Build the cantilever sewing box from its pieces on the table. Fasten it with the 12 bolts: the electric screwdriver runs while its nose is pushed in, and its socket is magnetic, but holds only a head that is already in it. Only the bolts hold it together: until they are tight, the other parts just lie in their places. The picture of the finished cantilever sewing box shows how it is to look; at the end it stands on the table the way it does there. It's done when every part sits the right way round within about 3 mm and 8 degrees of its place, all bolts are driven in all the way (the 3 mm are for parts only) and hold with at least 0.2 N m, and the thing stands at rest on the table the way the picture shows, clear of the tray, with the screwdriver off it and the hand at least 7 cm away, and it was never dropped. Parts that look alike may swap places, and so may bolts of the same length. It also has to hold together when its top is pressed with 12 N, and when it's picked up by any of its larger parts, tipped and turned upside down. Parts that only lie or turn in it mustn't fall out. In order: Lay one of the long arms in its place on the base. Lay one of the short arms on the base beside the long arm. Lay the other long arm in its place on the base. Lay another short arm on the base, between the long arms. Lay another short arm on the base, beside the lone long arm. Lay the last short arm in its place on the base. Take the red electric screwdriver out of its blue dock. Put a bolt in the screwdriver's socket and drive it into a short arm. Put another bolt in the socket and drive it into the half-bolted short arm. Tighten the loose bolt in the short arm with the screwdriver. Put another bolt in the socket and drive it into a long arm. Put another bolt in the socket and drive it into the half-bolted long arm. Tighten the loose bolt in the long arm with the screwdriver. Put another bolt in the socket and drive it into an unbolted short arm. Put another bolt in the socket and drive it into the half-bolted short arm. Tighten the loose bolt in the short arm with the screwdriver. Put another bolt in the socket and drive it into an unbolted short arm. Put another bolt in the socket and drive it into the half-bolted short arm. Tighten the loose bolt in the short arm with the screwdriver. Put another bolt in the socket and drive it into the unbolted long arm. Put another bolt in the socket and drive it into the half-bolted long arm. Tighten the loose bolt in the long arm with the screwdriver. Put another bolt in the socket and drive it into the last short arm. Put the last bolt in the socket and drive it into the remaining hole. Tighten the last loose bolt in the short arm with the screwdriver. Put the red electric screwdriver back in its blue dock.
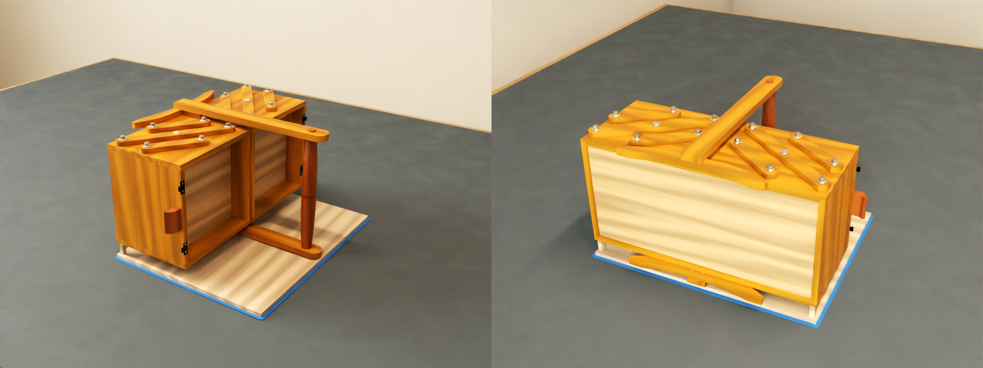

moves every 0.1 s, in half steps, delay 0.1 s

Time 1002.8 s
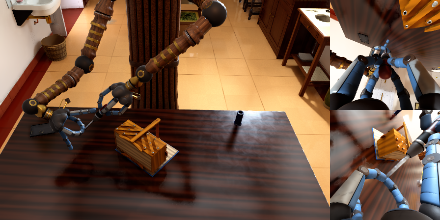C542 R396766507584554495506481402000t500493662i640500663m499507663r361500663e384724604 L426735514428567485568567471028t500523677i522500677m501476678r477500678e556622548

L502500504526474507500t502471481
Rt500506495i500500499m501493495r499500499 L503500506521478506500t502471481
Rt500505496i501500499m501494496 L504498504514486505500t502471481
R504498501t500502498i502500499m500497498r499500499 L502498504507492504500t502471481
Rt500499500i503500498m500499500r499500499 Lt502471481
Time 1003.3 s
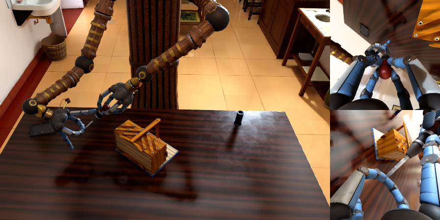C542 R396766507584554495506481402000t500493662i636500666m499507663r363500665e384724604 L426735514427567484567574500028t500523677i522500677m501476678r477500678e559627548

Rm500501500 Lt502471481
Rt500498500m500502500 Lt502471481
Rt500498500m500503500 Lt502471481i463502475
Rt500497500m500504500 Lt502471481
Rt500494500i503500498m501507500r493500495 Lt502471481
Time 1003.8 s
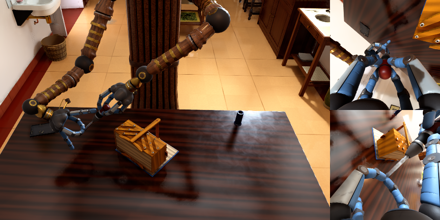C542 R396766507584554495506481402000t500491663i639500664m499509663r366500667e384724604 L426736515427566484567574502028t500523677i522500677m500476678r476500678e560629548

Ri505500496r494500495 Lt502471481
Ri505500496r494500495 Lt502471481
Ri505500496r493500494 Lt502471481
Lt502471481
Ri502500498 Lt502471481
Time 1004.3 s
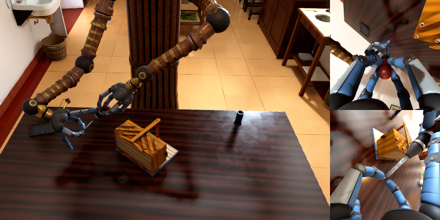C542 R396766507584554495506481402011t500485663i644500660m500516663r358500661e384724604 L426736515427566484567574502028t500523677i522500677m500476678r476500678e560629548

R494492503r498500498 Lt502471481
R482486505i503500497 Lt502471481
R465488511504502504500 L512496505t502471481m499542470
R450496522510506510500 L526492505t502471481
R444504528513510515500 L534488504500502497500t502471481r537500474
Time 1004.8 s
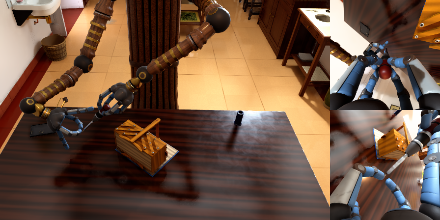C542 R392765507583555495506482402012t500485663i644500660m500516663r354500658e382723604 L426736515427566484567574502028t500523677i522500677m500476678r476500678e561629548

R445510530516512518500 L533482503498506490500t502471481
R446512532516512518500 L528476502497510483500t502471481
R453512527515510516500 L520474499497508483500t502471481
R468508520510508512500 L511476497495506487500t502471481
R482504513507506510500 L508484500497506489500t502471481e420436521
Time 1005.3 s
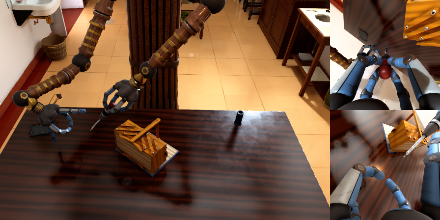C542 R376769515574568495497496400012t500485663i644500660m500516663r354500657e378723608 L434731514433573487574567497028t500523677i522500677m501476678r476500678e550605551

R488504510506504508500 L510486498498504490500t502471481e430450520
R488504510506504508500 L507486501500504492500t502471481e451466515
R486502512505506507500 L504484501500504492500t502471481e468480508
R485502513505506507500 L504486501498506490500t502471481i463502474e475486507
R482502513506506508500 L506486500497504492500t502471481e480490506
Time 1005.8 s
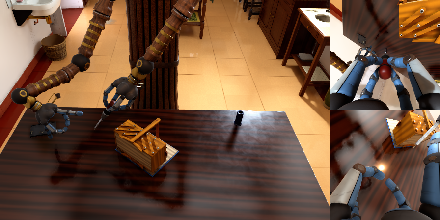C542 R371771517568573495491502400012t500485663i644500660m500516663r354500657e378724610 L435728514439578489579560492028t500523677i522500677m501476678r476500678e538593555

R483502512506506508500 L506486500498504493500t502471481e486494503
R485504510507506507500 L506486500498504493500t502471481e489496503
R478506515507508510500 L507482495498508487500t502471481m499542469e485492505
R467510521510512515500 L508478494498510482500t502471481e479488508
R461510524512516519500 L510472493496512480500t502471481e474484511
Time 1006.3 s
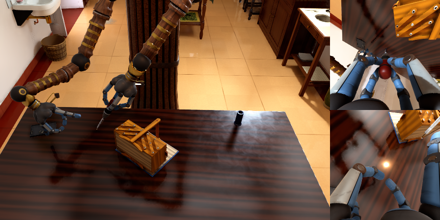C542 R365773521562578496484507401012t500485663i644500660m500516663r354500657e377725612 L437725513446584491584553487028t500523677i522500677m501476678r476500678e535589557

R460512526514516521500 L510474495498512479500t502471481e472488510
R446514532515522525500 L514470491499516475500t502471481e468492508
R428520542518532533500 L519464482499524466500t502471481e463498507
R418524547520536537500 L522462479500526465500t502471481e469514498
R415526547517536538500 L523464478502524466500t502471481e477528490
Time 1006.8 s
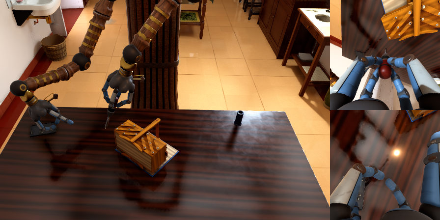C542 R349778529542591497461515409012t500485663i644500660m500516663r354500657e377728618 L441719509467594496591531472028t500523677i522500677m501476678r476500678e528584560

R420526546513536536500 L526472478502522469500t502471481e482538484
R425524545510534534500 L525476479503520473500t502472481e484542482
R431522542508528529500 L522488482503516479500t502472481r537501474
R436522536505522524500 L518504487504512484500t502472481i463501474e482546484
R449524529504518520500 L511514494502508491500t502471481
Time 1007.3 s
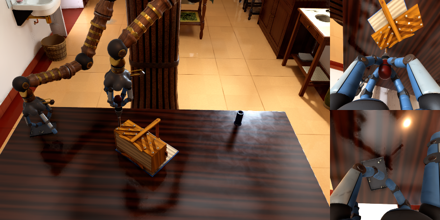C542 R326786541512599500431508428012t500485663i644500660m500516663r354500657e379731625 L448712503494600503589507455028t500523677i522500677m501476678r476500678e524590558

R464526521502512515500 L506516500t502471481e497536486
R482526513500506511500 L502508504t502471481
R493522507 Lt502472481
R500512503 Lt502472481
R501502501 Lt502471481
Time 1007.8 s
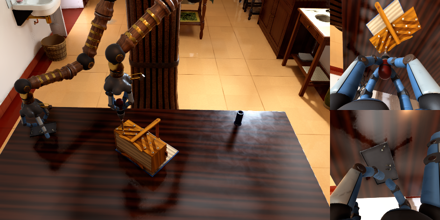C542 R316793545500600501424501436012t500485663i644500660m500516663r354500657e380733627 L449716502498600504587504452028t500523677i522500677m501476678r476500678e524595556

Lt502471481
Lt502471481
Lt502472481
Lt502472481
R503498503500502500500 Lt502471481
Lt502471481
Lt502471481
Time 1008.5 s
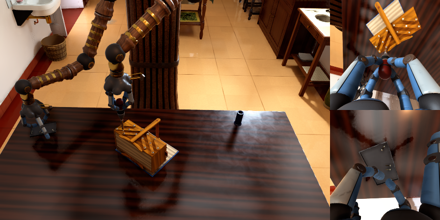C542 R316794545500600501423500436012t500485663i644500660m500516663r354500657e380733627 L449716502498600504587504452028t500523677i522500677m501476678r476500678e524595556

R501496501 Lt502472481
Lt502472481
Lt502471481
Lt502471481
Lt502472481
Lt502472481
Lt502471481
Lt502471481
Lt502472481
Lt502472481
Lt502471481
Lt502471481
Lt502472481
Lt502472482
Lt502471481
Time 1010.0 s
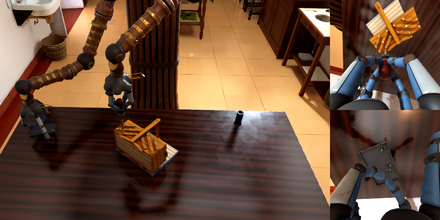C542 R316794545500600501423500436012t500485663i644500660m500516663r354500657e380733627 L449716502498600504587504452028t500523677i522500677m501476678r476500678e524595556

Lt502471481
Lt502472481
Lt502472482
Lt502471481
Lt502471481
Lt502472481
Lt502472482
Lt502472481
Lt502471481
Lt502471481
Lt502472482
Lt502472482
Lt502472481
Lt502471481
Lt502472481
Lt502472481
Lt502472481
Lt502472481
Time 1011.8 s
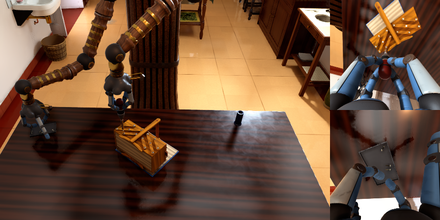C542 R316794545500600501423500436012t500485663i644500660m500516663r354500657e380733627 L449716502498600504587504452028t500523677i522500677m501476678r476500678e524595556

Lt502472481
Lt502472481
Lt502472481
Lt502472481
Lt502472481
Lt502472481
Lt502472481
Lt502472482
Lt502472482
Lt502472482
Lt502472481
Lt502472481
Lt502472482
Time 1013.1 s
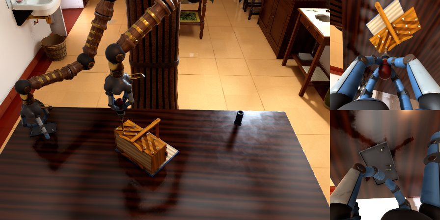C542 R316794545500600501423500436012t500485663i644500660m500516663r354500657e380733627 L449716502498600504587504452028t500523677i522500677m501476678r476500678e524595556

Lt502472482
Lt502472482
Lt502472482
Lt502472482
Lt502472482
Lt502472482
Lt502472482
Lt502472482
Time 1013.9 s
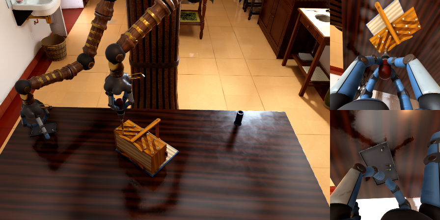C542 R316794545500600501423500436012t500485663i644500660m500516663r354500657e380733627 L449716502498600504587504452028t500523677i522500677m501476678r476500678e524595556

Lt502472482
Lt502472482
Lt502472482
Lt502472482
Lt502472482
Lt502472482
Lt502472482
Lt502472482
Lt502472482
Lt502472482
Lt502472482
Lt502472482
Lt502472482
Lt502472482
Lt502472482
Lt502472482
Lt502472482
L504500504t502472482e498520493
Re491494498 L506504503t502472482i462501473e502526489
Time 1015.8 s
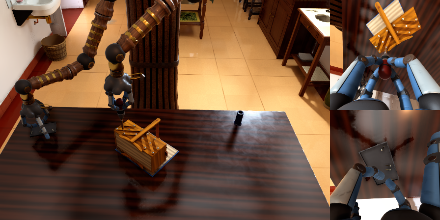C542 R316794545500600501423500436012t500485663i644500660m500516663r354500657e380733627 L449716502498600504587504452028t500523677i522500677m501476678r476500678e524595556

L506506503500500500500t502472482m500542469e504528487
L504504501t502472482
L503508503t502472482e502528489
L501504501t502472482r536501475
Lt502472482e500522492
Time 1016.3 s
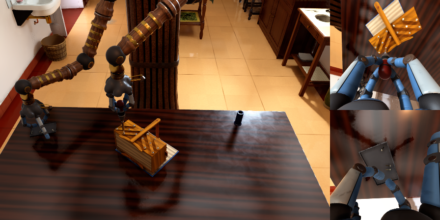C542 R316794545500600501423500436012t500485663i644500660m500516663r354500657e379733628 L449719502498600504587504452028t500523677i522500677m501476678r476500678e526599554

Lt502472482
Lt502472482
Lt502472482
Lt502472482
Lt502472482
Lt502472482
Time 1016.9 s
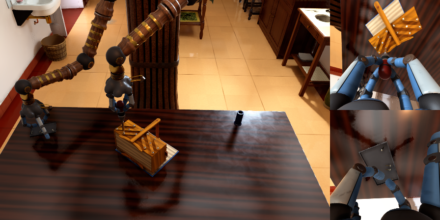C542 R316794545500600501423500436012t500485663i644500660m500516663r354500657e379733628 L449719502498600504587504452028t500523677i522500677m501476678r476500678e527601554

Lt502472482
Lt502472482
Lt502472482
Lt502472482
Lt502472482
Lt502472482
Lt502472482
Lt502472482
Lt502472482
Lt502472482
Lt502472482
Lt503472482
Lt503472482
Lt503472482
Lt503472482
Lt503472482
Lt503472482
Lt503472482
Lt503472482
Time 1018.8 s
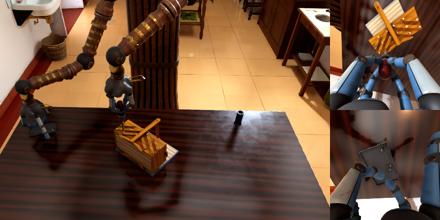C542 R316794545500600501423500436012t500485663i644500660m500516663r354500657e379733628 L449719502498600504587504452028t500523677i522500677m501476678r476500678e527601554

Lt503472482
Lt503472482
Lt503472482
L503500503t503472482
L503502503t503472482e500524492
L503502503t503472482
L503500503500500500500t503472482e502526491
